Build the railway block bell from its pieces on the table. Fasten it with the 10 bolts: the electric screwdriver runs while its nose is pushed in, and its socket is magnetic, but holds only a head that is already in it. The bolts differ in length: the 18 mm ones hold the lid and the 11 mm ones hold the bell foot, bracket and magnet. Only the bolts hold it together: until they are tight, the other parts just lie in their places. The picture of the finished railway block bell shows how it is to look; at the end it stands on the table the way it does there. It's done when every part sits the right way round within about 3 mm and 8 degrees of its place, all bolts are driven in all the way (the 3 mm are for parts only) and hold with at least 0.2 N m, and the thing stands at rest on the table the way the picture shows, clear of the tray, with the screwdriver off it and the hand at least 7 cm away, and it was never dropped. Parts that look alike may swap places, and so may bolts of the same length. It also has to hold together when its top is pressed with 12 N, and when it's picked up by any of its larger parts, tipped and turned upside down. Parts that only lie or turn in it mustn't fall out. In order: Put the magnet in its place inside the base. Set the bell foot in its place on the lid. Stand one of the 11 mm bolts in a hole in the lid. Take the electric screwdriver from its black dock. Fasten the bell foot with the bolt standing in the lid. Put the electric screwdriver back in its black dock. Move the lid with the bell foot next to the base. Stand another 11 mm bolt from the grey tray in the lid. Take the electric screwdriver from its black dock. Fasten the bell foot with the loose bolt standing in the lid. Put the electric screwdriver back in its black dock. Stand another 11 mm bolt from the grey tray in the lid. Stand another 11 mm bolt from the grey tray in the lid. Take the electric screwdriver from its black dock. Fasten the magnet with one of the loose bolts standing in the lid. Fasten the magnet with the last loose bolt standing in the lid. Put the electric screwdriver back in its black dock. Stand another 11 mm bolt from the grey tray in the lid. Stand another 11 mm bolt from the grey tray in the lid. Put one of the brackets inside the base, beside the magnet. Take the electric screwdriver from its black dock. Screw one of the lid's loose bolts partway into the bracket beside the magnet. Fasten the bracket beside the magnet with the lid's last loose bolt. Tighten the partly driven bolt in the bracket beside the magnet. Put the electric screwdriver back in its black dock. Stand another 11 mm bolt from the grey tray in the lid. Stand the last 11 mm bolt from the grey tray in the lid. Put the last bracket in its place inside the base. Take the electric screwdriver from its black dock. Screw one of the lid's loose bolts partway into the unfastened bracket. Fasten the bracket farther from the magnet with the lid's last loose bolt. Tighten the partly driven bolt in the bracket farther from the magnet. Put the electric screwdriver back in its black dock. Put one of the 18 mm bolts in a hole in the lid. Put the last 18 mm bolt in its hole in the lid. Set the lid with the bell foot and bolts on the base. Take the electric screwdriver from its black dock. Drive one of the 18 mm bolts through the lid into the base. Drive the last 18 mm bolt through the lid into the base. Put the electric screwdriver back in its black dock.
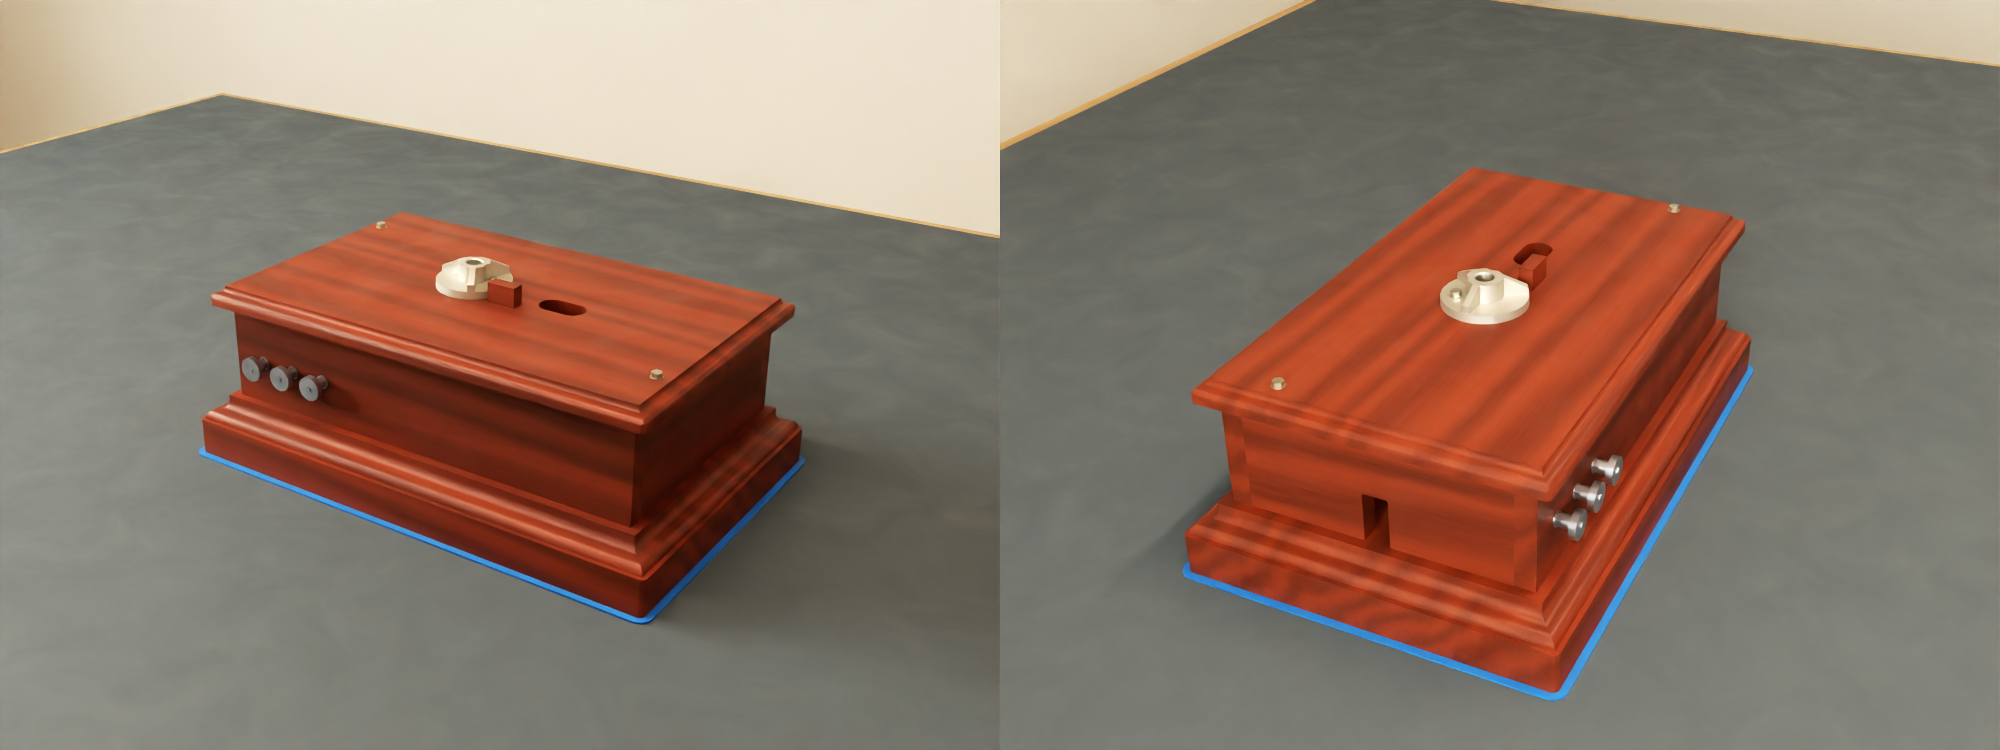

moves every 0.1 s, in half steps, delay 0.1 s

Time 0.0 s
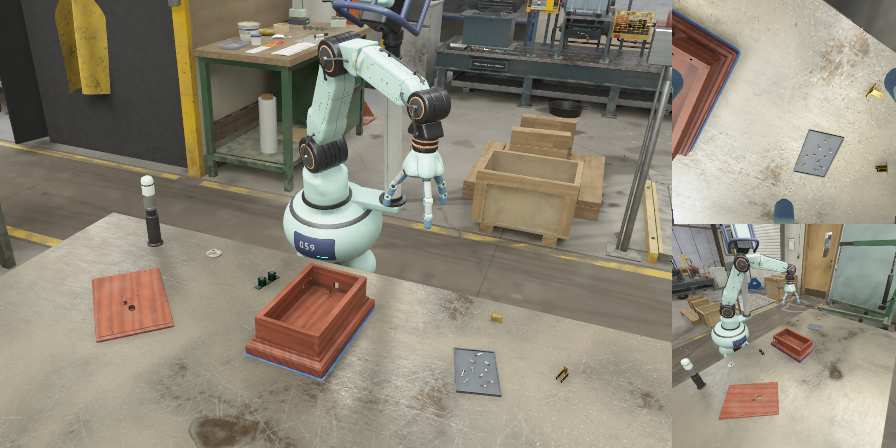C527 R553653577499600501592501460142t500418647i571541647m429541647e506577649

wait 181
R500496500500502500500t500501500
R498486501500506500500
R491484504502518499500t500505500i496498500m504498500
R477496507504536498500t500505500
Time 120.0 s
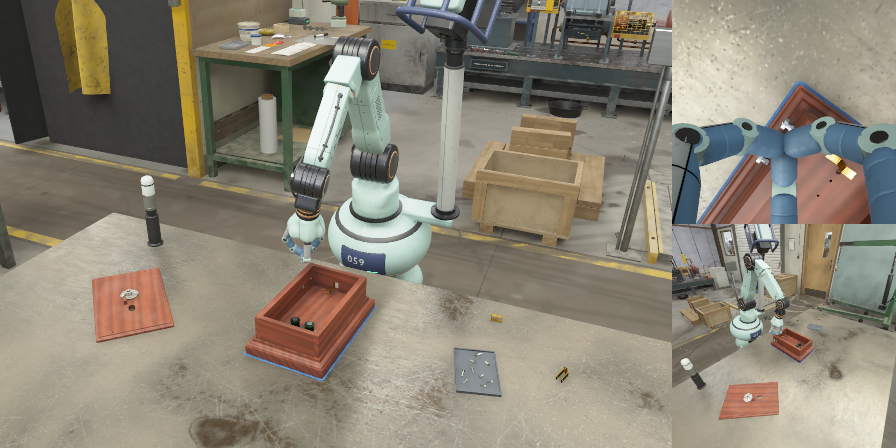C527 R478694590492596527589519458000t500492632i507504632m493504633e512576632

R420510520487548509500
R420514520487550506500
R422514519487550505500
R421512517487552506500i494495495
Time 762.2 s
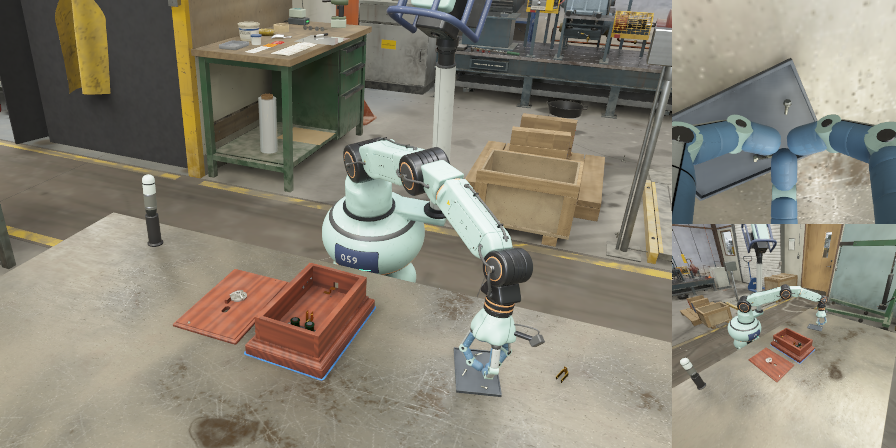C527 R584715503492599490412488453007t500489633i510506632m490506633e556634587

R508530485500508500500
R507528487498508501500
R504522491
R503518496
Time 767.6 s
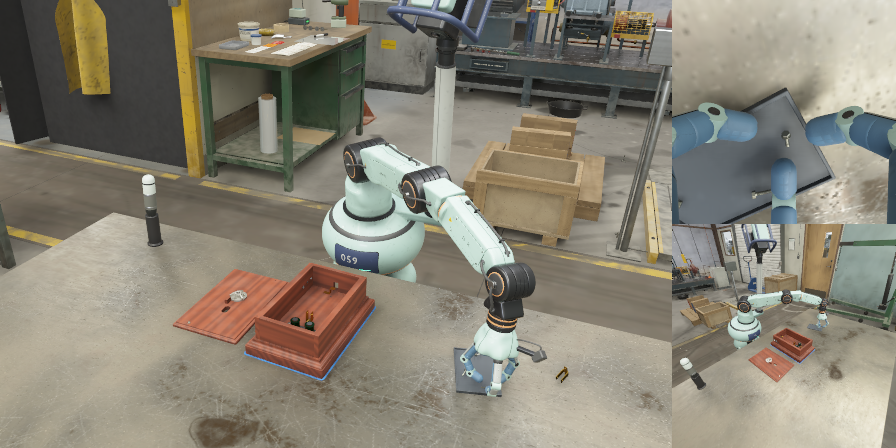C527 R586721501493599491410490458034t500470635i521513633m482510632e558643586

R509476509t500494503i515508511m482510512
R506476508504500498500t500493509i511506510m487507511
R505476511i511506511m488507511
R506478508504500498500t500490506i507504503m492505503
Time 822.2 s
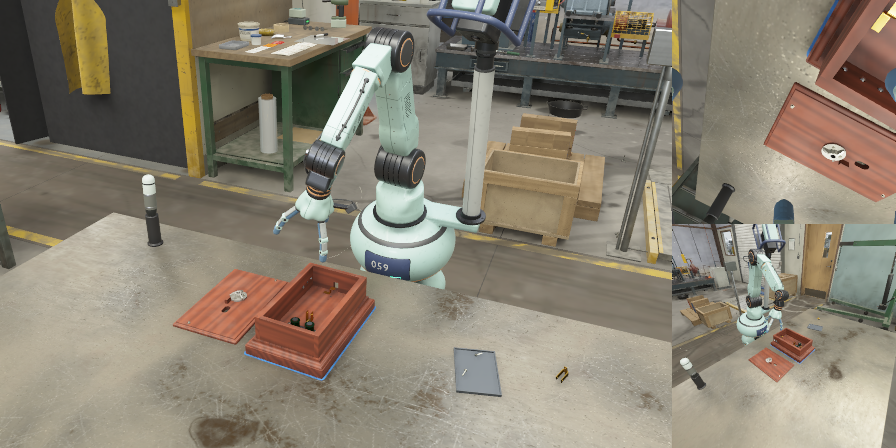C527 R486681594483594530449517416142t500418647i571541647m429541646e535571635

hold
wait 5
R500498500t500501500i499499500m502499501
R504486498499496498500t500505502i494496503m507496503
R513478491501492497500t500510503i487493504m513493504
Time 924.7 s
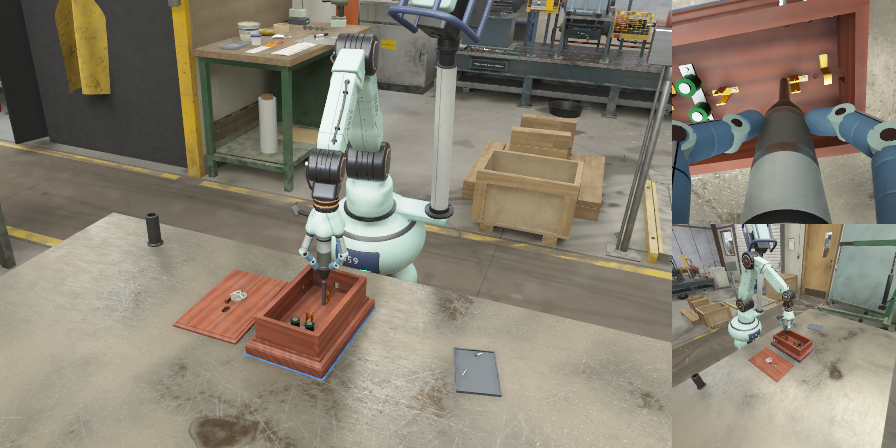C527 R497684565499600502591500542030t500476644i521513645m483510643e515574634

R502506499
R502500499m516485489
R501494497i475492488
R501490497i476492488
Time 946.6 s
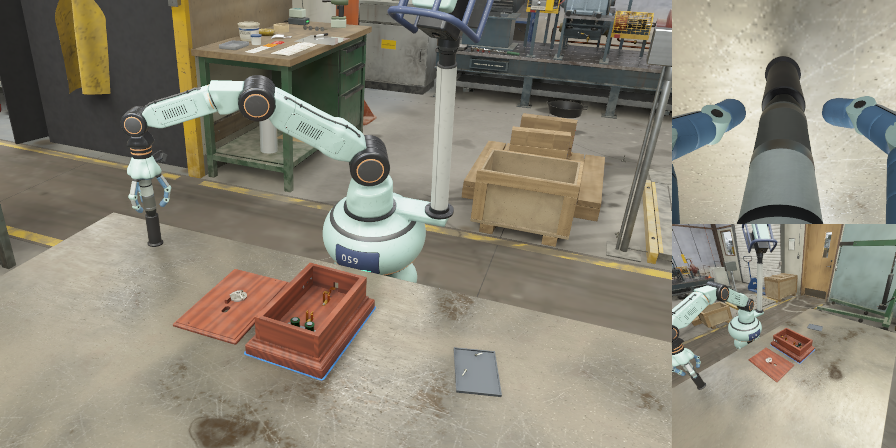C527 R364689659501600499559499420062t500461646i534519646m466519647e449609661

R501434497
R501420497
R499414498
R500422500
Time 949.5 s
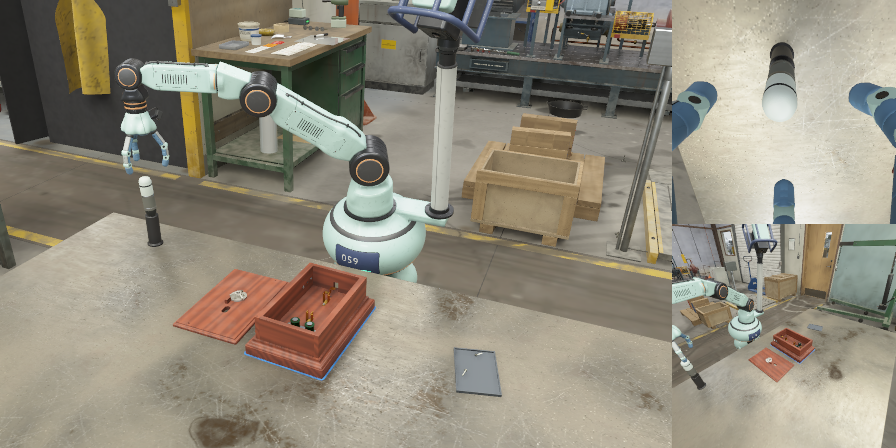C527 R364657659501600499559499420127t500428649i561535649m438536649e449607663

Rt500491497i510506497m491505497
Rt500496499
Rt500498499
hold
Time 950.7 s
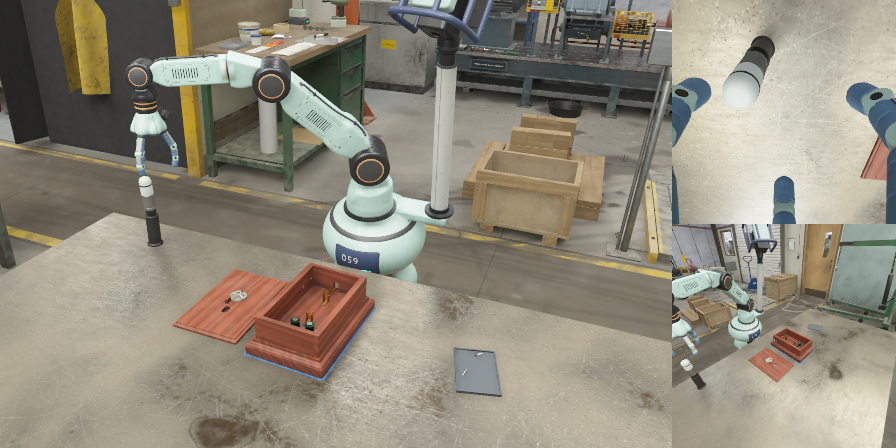C527 R377656651501600500572499431092t500440651i544525652m457525652e463592657

R584516453500476500500t500513498i486492496m514492496
R585518455500476500500t500491496i513508495m487507495
R582518454501476497500i520512496m480511496
R581518452501476497500t500494497i515509497m484509497
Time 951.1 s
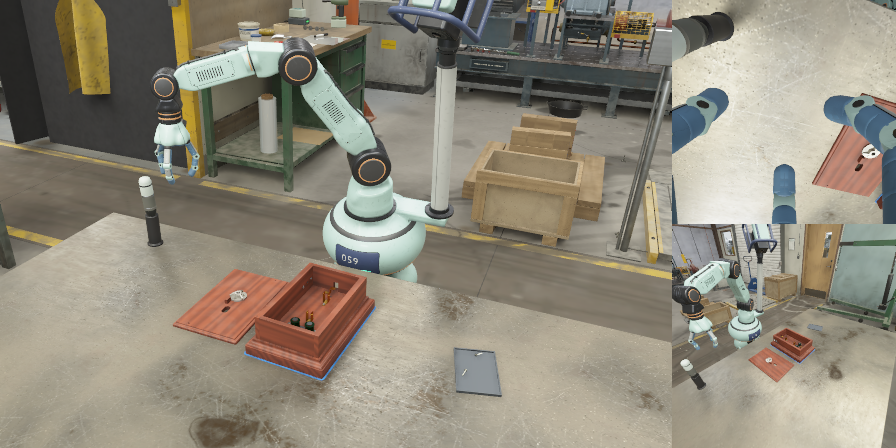C527 R396660641501600500584499446092t500440648i544526648m456525648e480581652

R581518452499476498500m493504499
R585520451499476498500t500505500m501499500
R583522451501476497500t500510500i491494500m510494500
R583524451501474497500t500515499i483490499m518489498
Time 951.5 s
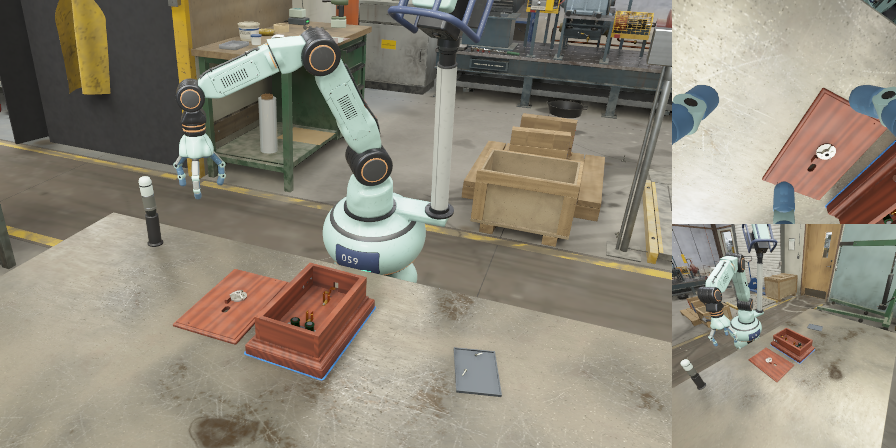C527 R414665630502600501593499463096t500444647i549528646m452528647e493574649

R583522451499474498500t500521497i474485496m526485495
R584520453499474498500t500519497i477487495m522487495
R585520451499474498500t500498501i505503501m495503501
R580520451499474498500t500496500i508505501m491505501
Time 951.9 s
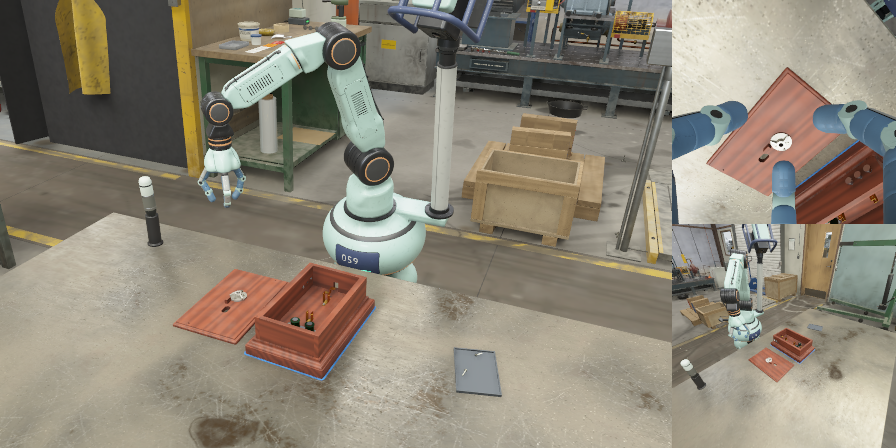C527 R433670619502600501598498482047t500464645i526515643m475514643e504571649

R581522452499472498500t500499500i504502500m496502500
R580520455499472498500t500510497i489494495m511494495
R582520454499472498500t500517495i480488492m520489492
R582522454499472498500t500514495i483490492m517491492
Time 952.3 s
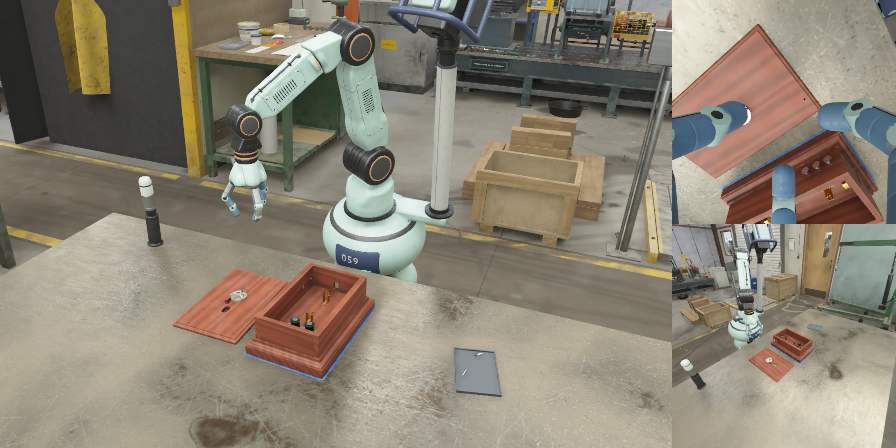C527 R453675607502600502600498507034t500472642i520512640m480512639e512569650

R582522454498472496500t500512494i486492492m513492492
R580518455498472496500t500507494i488494484m511493484
R581518452499472498500t500507489i494497488m506496488
R584522449499472498500t500504490i500500494m501500494
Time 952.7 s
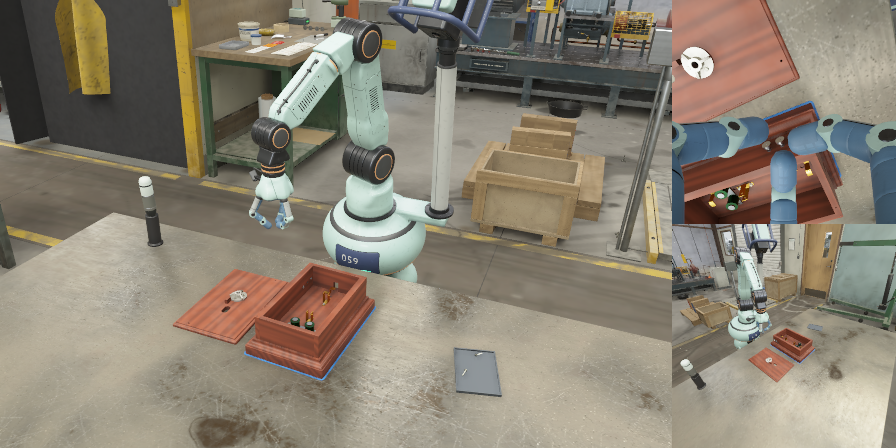C527 R469679598502600502597497526008t500482634i508505626m492504626e516568651

R583524451498472496500t500506490i499499498m502499498
R581524452498472496500t500510496i493496499m507496499
R583524451498470496500t500511498i490494497m510494497
R581524452498472496500t500506501i493496498m507497499
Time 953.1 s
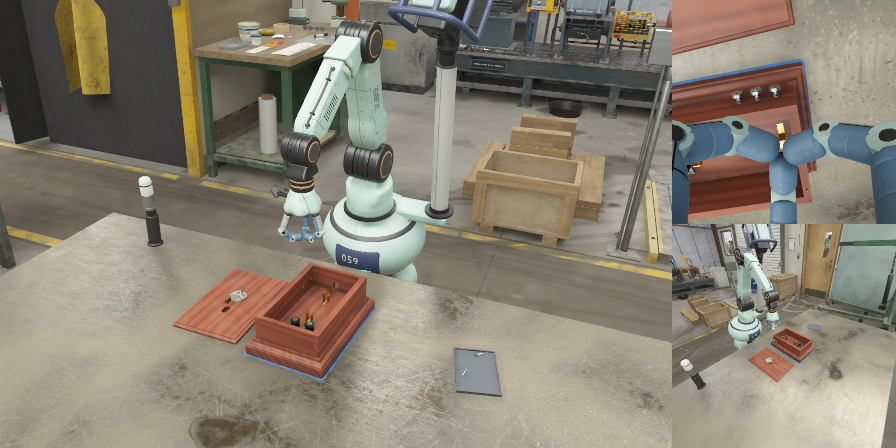C527 R488685587503600503588496546000t500491627i507503627m493503626e516569648

R583522451498472496500t500506498i490495494m509496495
R581520452498472496500t500506498i490495494m509496495
R579518453498472496500t500505498i492496495m508496496
R580520451498472496500t500497504i504503504m496503505
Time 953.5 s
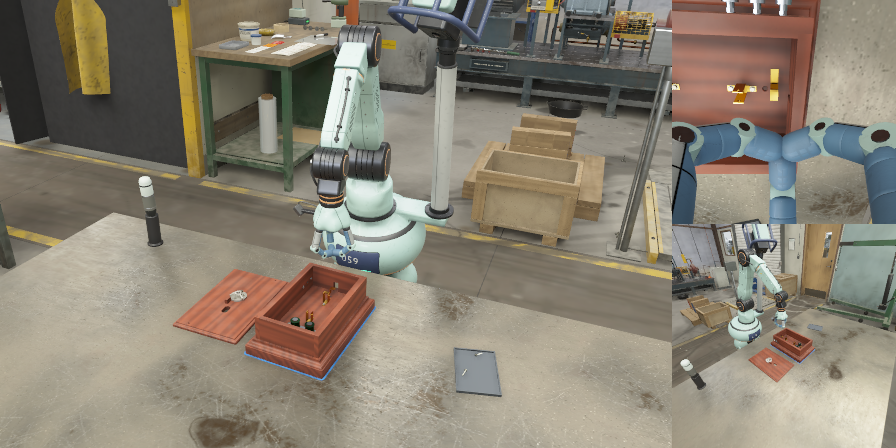C527 R506689577503600503576496565000t500492629i506503629m494503629e517571641

R583520447499472498500
R582520445499474498500
R582522450498474496500
R579524453498474496500
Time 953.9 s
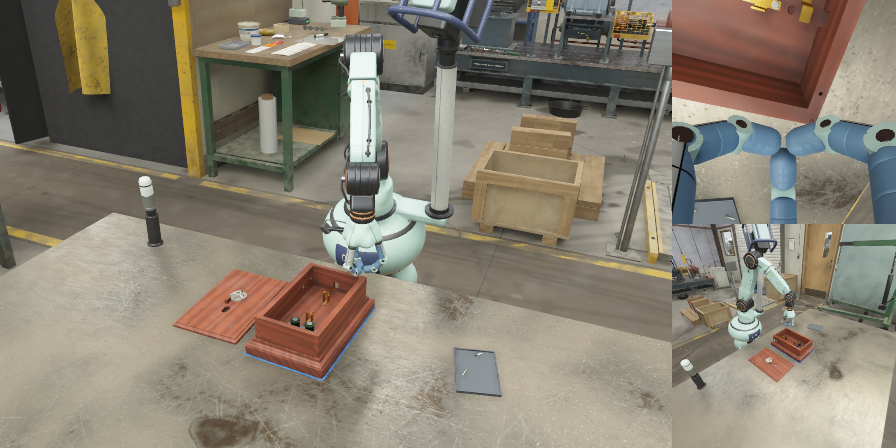C527 R524694566503600504561495579007t500489632i510505632m490505633e520575631

R581522452498474496500
R584522449498474496500
R582520450498474496500
R580520451498476496500
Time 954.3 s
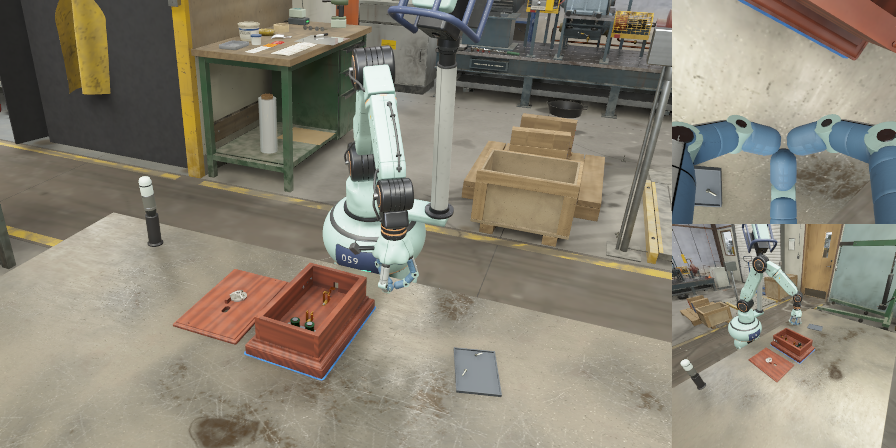C527 R542698555504600504544495590007t500489632i510505632m490505633e526581620

R582522450496476497500
R584524449497476499500
R581524452499476498500
R580524455498476496500
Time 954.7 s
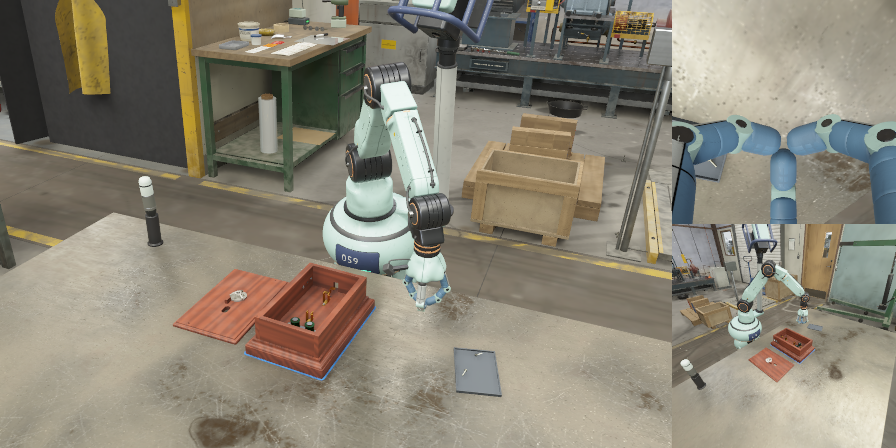C527 R560703544504600504526495596007t500489632i510505632m490505633e535590609

R582526454498476496500
R581528452498476496500
R574526456496478497500
R566524462497480499500
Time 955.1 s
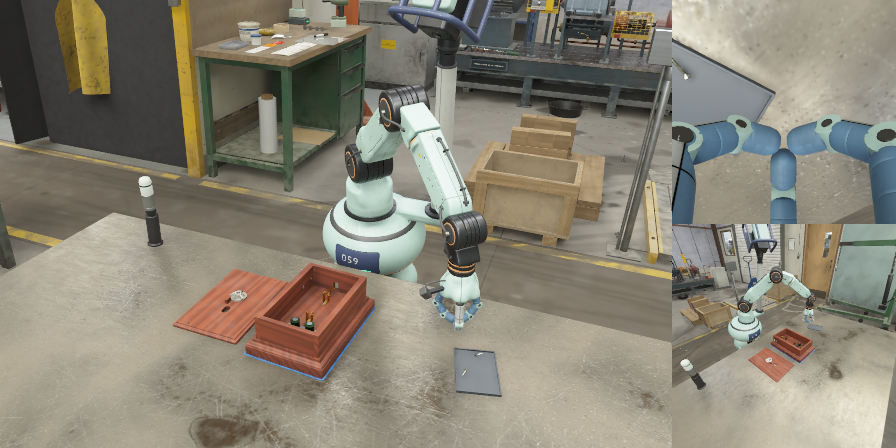C527 R580710533505600504506495600007t500489632i510505632m490505633e545601600

R552522469499482498500
R539522476498486496500
R522522487498490496500
R508518494497494499500
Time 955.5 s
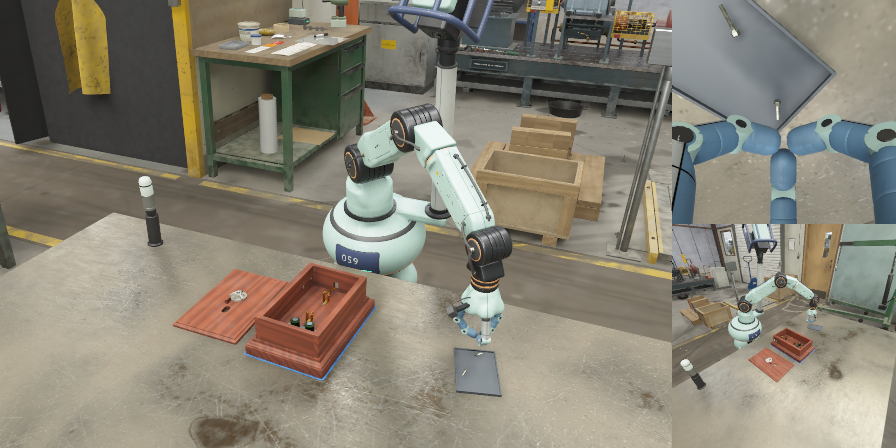C527 R587714529506600505497496600007t500489632i510505632m490505633e550610596

hold
R500502500
R500500500500500500500
R500500500
hold
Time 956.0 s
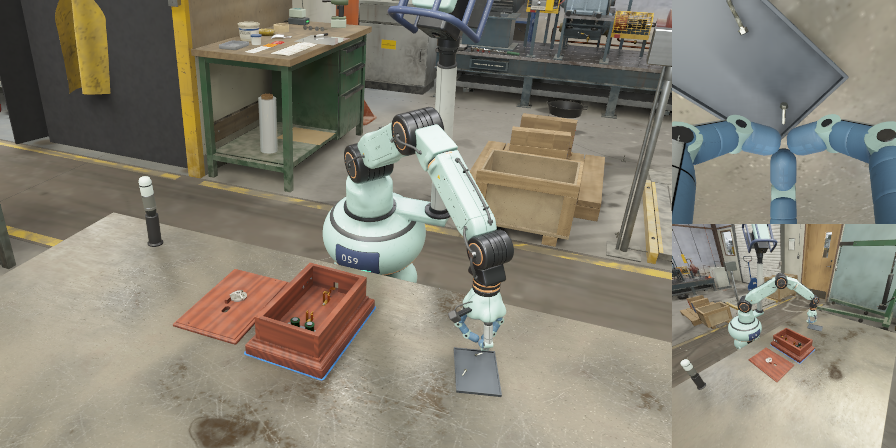C527 R587715529505600504496496600007t500489632i510505632m490505633e551611595

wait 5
R500502500
R496514497
R493526495500502500500
R492530493
R493526495500502500500
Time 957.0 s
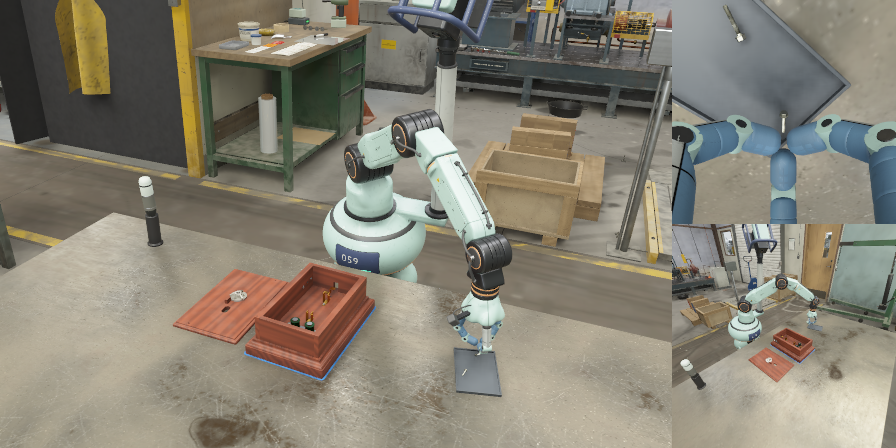C527 R586719528506600504497496600007t500489632i510505632m490505633e551613594

R495520498
R497516499
hold
R500504500
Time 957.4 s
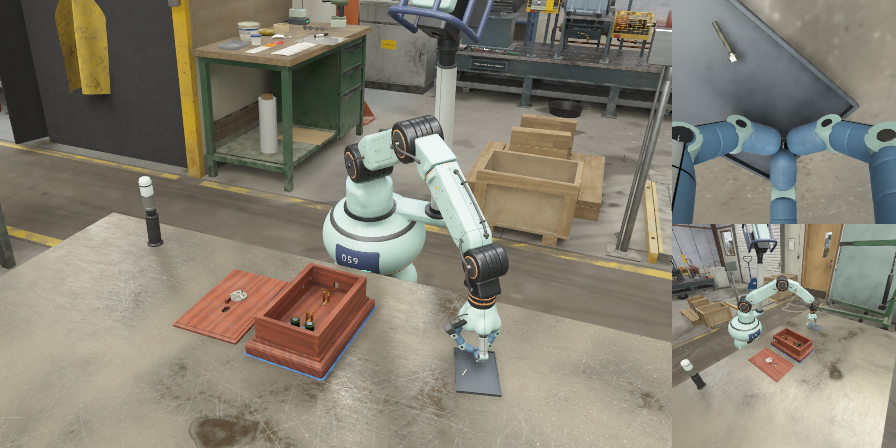C527 R585723528506600504497496600007t500489632i510505632m490505633e551615593

R500500500
hold
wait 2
R500506500
R500512500
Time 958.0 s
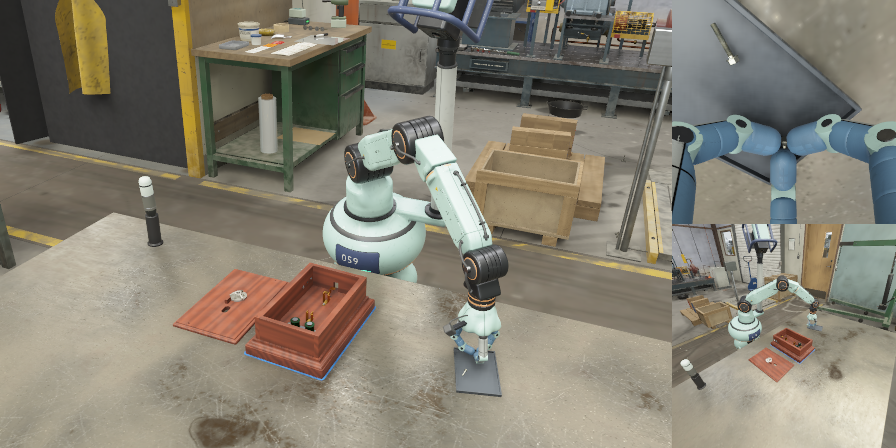C527 R585723528506600504497496600007t500489632i510505632m490505633e551615593

R500514500
R500512500m499501502
R498510501
Rm497502504
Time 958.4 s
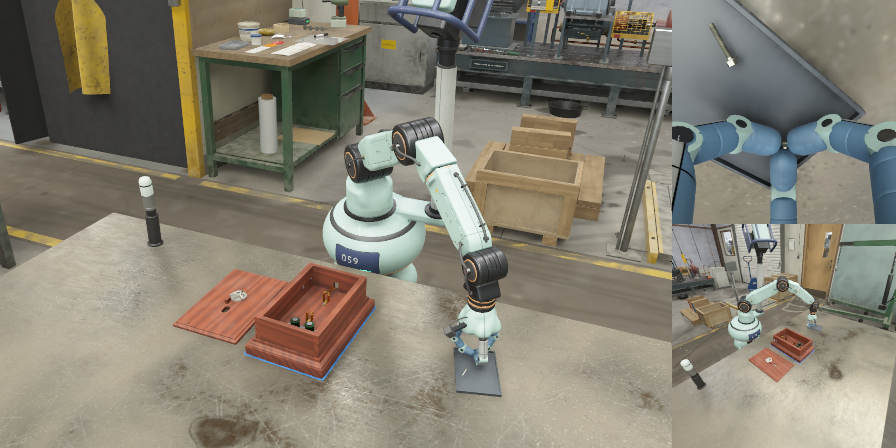C527 R586725528506600504497497600005t500489632i510506632m492504629e551616592

R498510501m497503505
Rt500504500m501500504
R498512501
Rt500504500m501500503
Rt500499500m501499503
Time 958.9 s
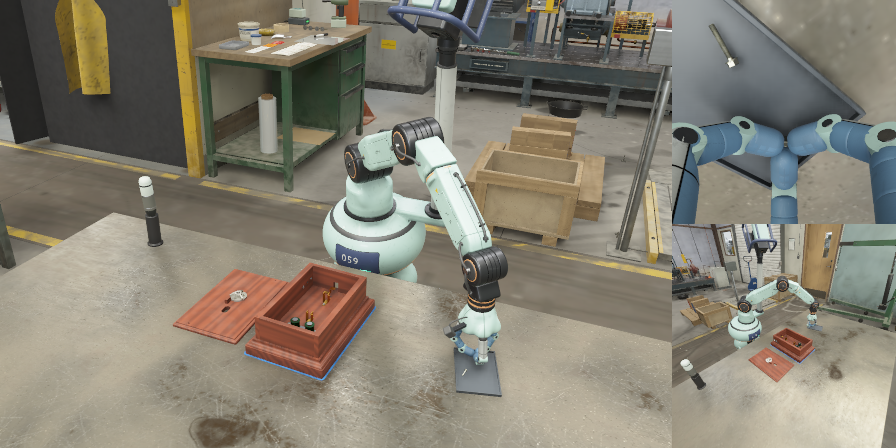C527 R585725527506600503497497600003t500491632i510506632m495503629e551616592

hold
hold
Rm501499503
R500510500
hold
Rt500502499i497499499m499500502
R498512501t500503498i495498497m501499500
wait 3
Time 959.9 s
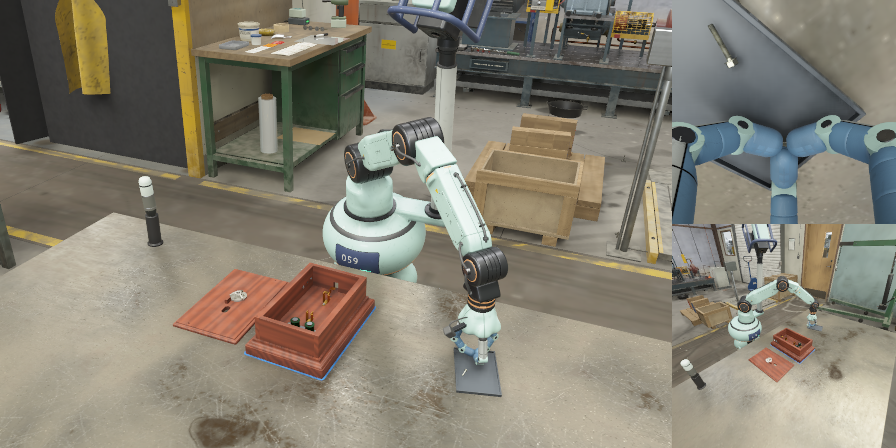C527 R585725528506600504497497600002t500490632i509506631m495503628e551616592

Rm501499501
R498504501
R498490501
R494472505503506501500
R479452513505516502500t500503499i497498498m502499499
R463444521506524504500t500504498i496497497m503498498
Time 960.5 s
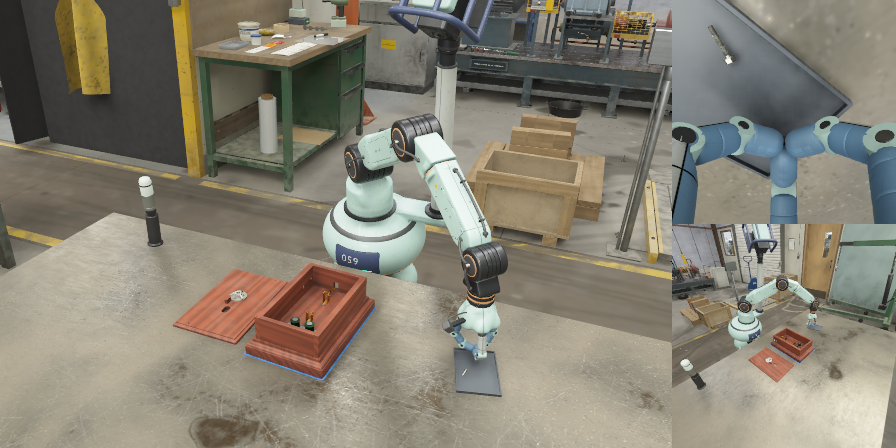C527 R583719529505600505503495600001t500490632i508505631m495503630e549612594

R450438530506530504500i495497497m504498498
R442440536507532505500t500505497i494496496m505497497
R438444540508532507500i493496495m506496496
R438448540508532507500t500506496i492496494m507496495
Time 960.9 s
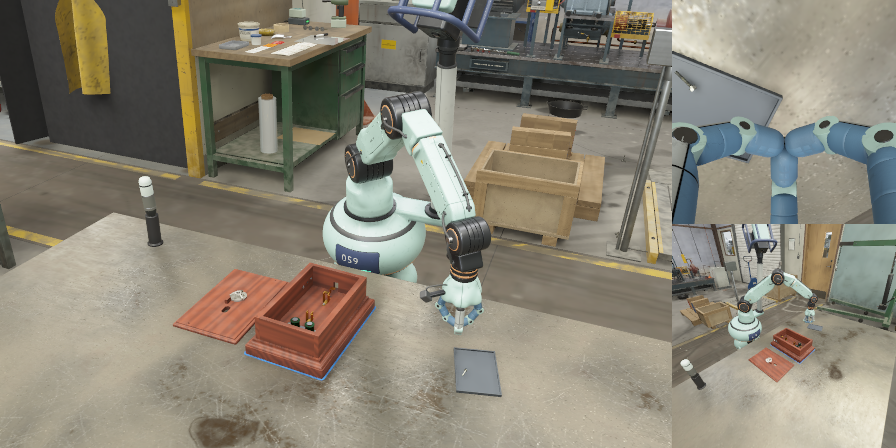C527 R571706537503600509527491596000t500491632i509505632m495503630e542599601

R435450540508534507500i491495493
R431452541508536507500t500507495m507496495
R431458541509536509500i490495492m508496494
R429464542509538509500t500508494i489494491m508495494
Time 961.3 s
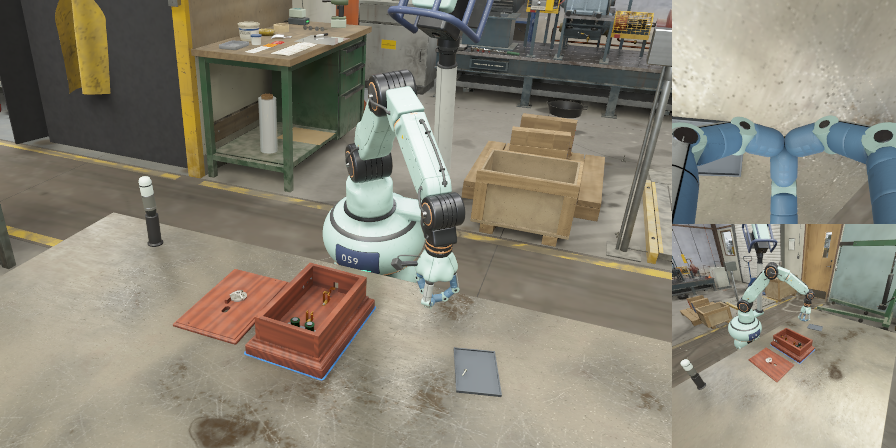C527 R556695546501599513552488585000t500491632i508505632m496502630e534589610

R428470543507538510500m509495494
R428474543508538512500t500509493i488493490m510495493
R428478543508540512500i487493489m510494492
R427484541506540513500t500510493
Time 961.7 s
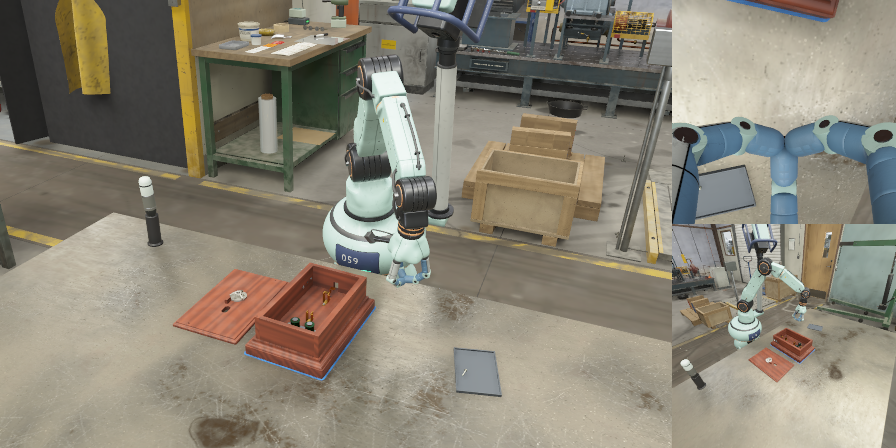C527 R540689556498598518576489564000t500491632i509505632m496502630e527582618

R423490543506540513500t500511492i486492488m511494491
R424494545506538513500i485492487
R425500547506538513500t500511491m512493490
R423504548505538515500
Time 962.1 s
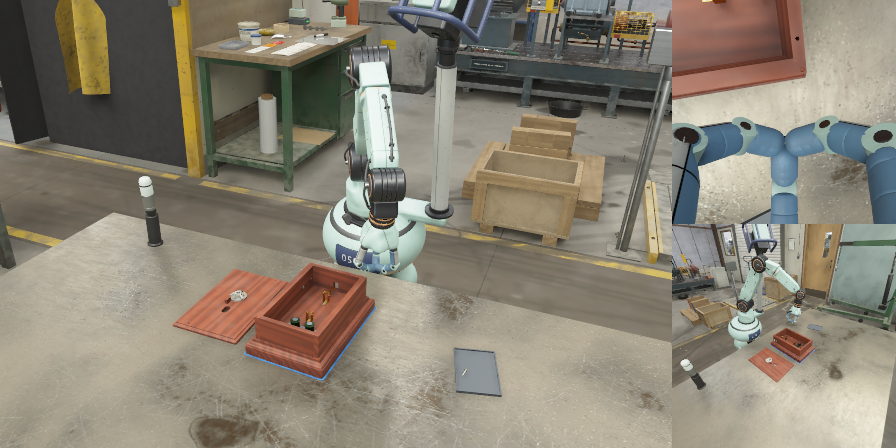C527 R523688566496597523592495538000t500491632i508505632m496503630e522578624

R423508548505536515500
R425508547505534513500i485492486
R424510545505534513500
R424510545503534514500
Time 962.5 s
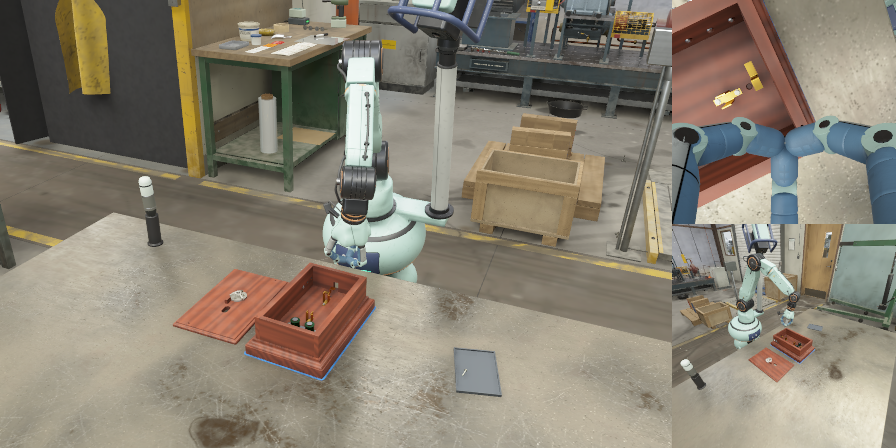C527 R506690577493596528599504512000t500491632i508505632m496503630e517577628

R428512543503530514500m512493491
R440512537504526512500
R451514527503522510500
R463514521502516508500
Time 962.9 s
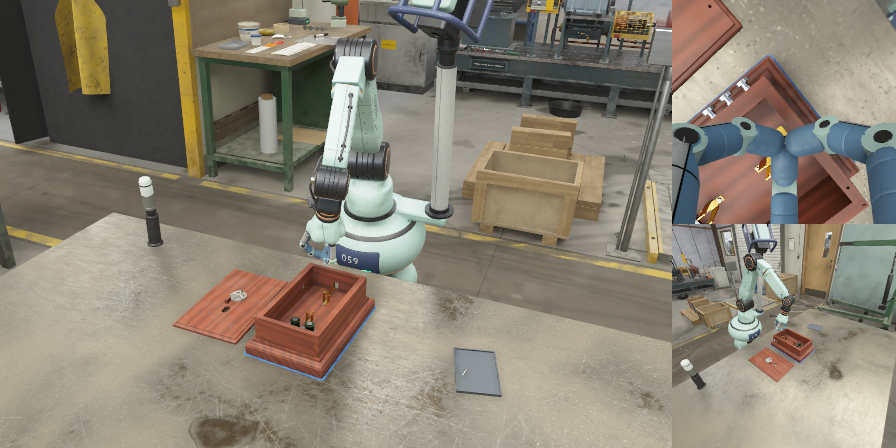C527 R492692585491595531599512491000t500491632i508505632m496503630e514576630

R478514513502512508500
R487512506501508506500
R495506503499504503500m511493491
Ri484492486
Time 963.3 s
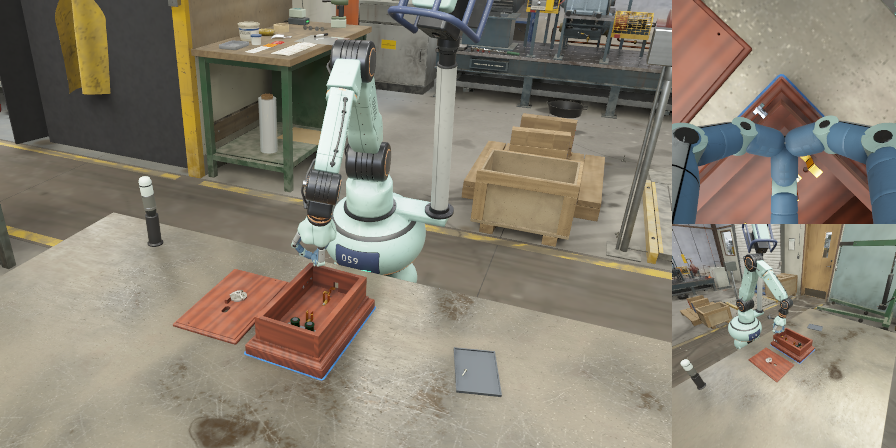C527 R489695587490594532597516484000t500491632i508505632m496503630e513577629

hold
hold
hold
hold
Ri485491485
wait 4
Rm511494492
R499508503t500509493i488492489m510494492
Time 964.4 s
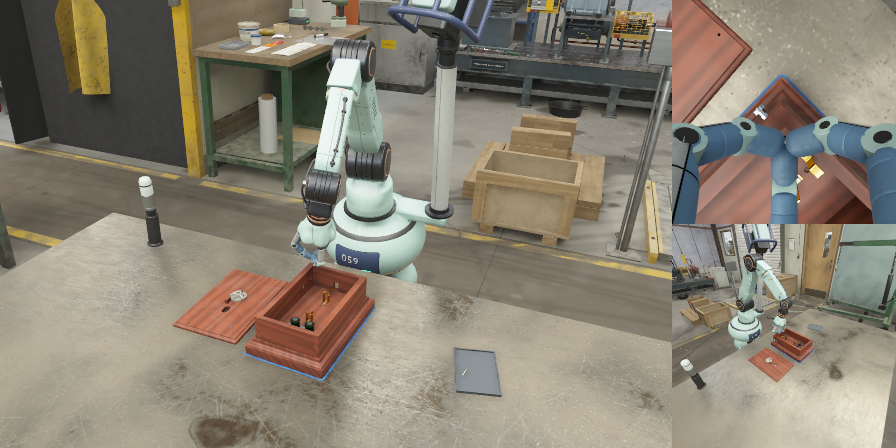C527 R489695587490594532597516484000t500491632i508506632m496503630e513577629

R499520507t500508494i490493491m508495494
R500524509501500502500t500507495i491494492m507496495
R499520507t500506495i492494493m506496496
R500514504i492495493
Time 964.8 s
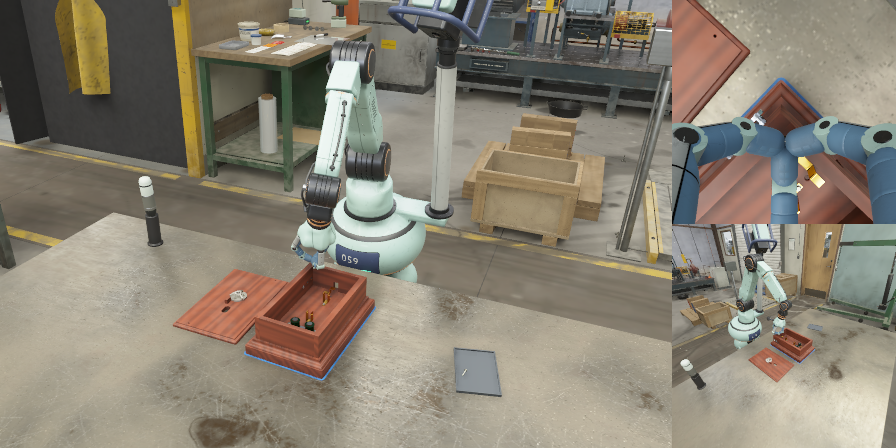C527 R489699589489594532597517484000t500491633i508505633m496502630e512578628

Rt500505496i493495494m505497497
R500502500500498500500t500503498i497498497m502499498
Rt500499500i500501500m500501500
Rt500498500i502501500m498501500
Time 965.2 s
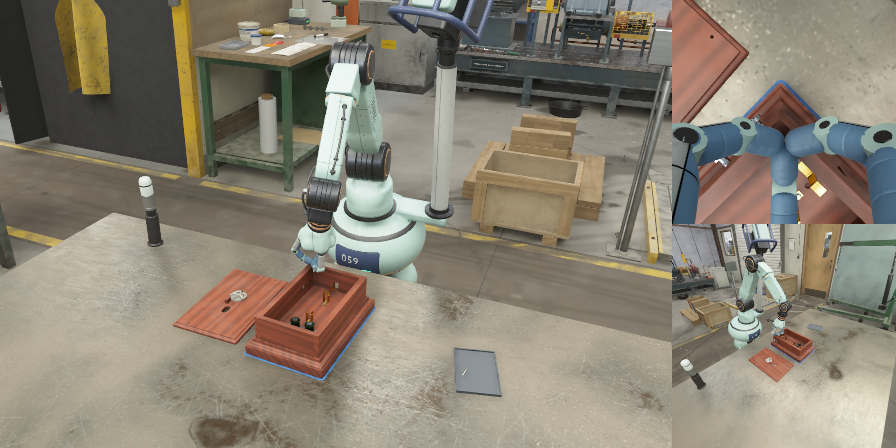C527 R489700589489594532597517485000t500491633i508505633m496503630e512578627

Rt500497500i502501500
Rt500498500i501500500m497501500
Rm496502501
R499500498m496502502
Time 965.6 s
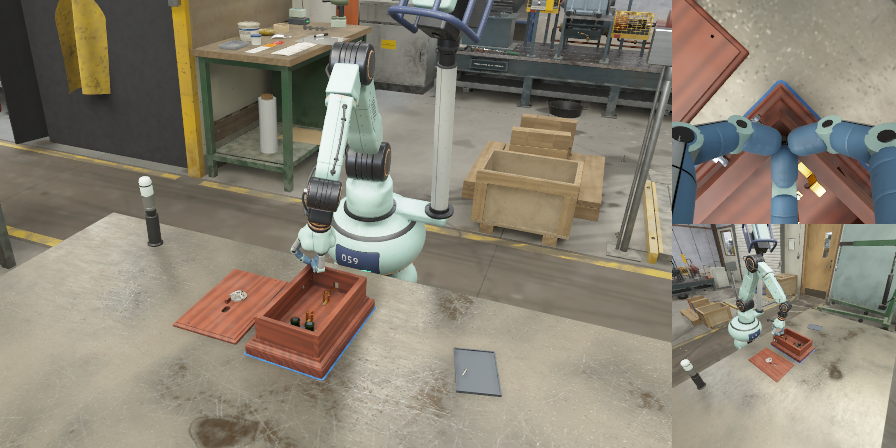C527 R489700589489594532597517485004t500489632i510506633m494504630e512578627

hold
R501502497m498501502
hold
R501500497
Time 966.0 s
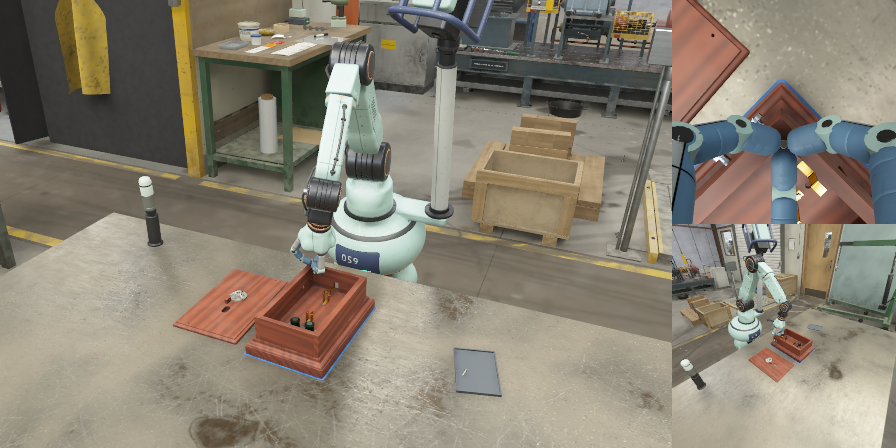C527 R489700588489594532597517485007t500489632i510506632m491505632e512578627

hold
hold
R502500499
hold
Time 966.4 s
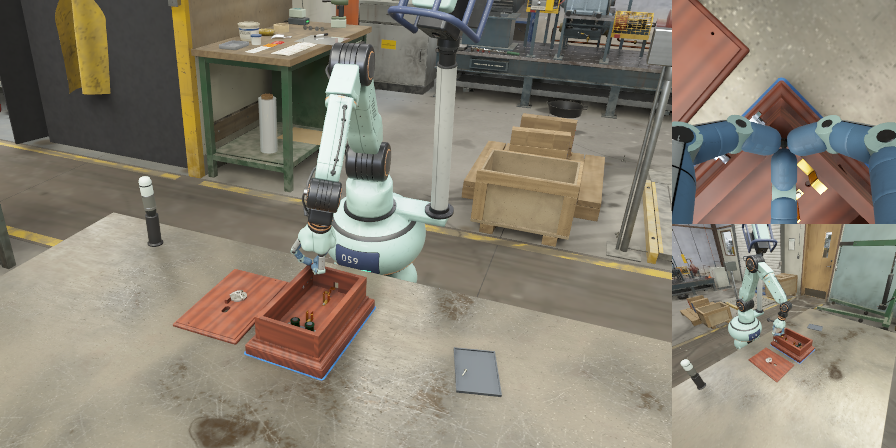C527 R489700588489594532597517485007t500489632i510506632m490506633e512578627

R501500497
hold
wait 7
R500502500
R500506500
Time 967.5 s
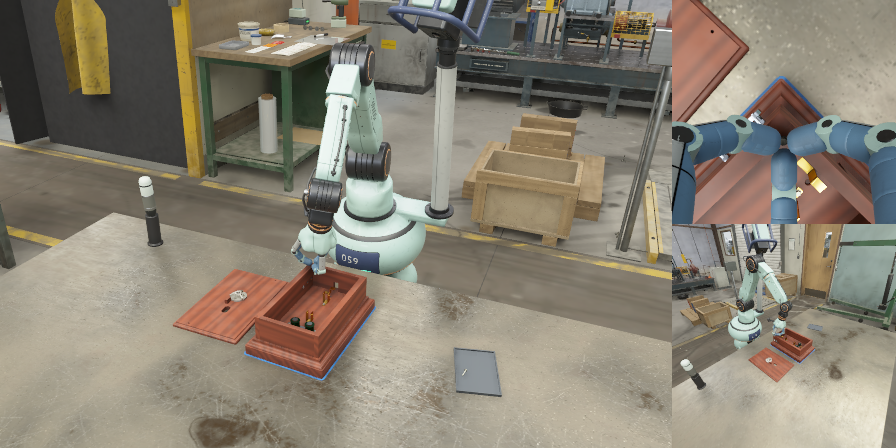C527 R489700588489594532597517485007t500489632i510506632m490506633e512579626

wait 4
Ri501500501
Rt500502501i499499501m502499500
Rt500505500i496497500m504498500
hold
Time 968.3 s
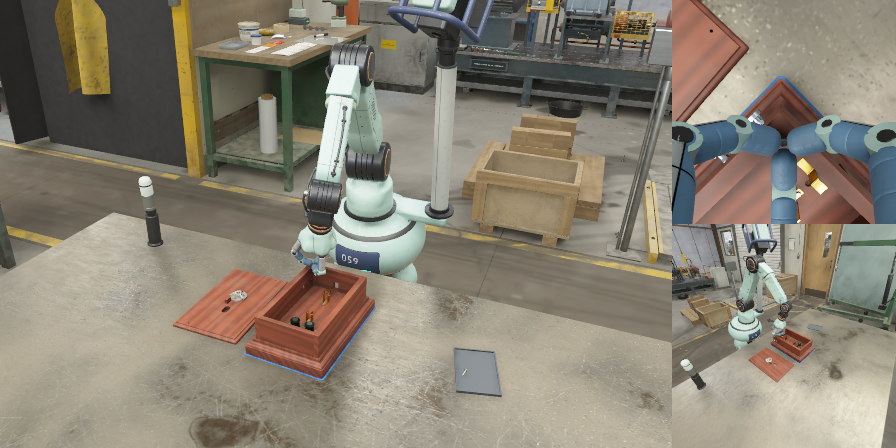C527 R489701588489594532597517485005t500489633i509506633m491505633e512579626

Rt500505500i496497500m504497500
Rt500500499i499500500m501499499
Rt500502498i496498497m504498497
Rt500503497i495498496m505497495
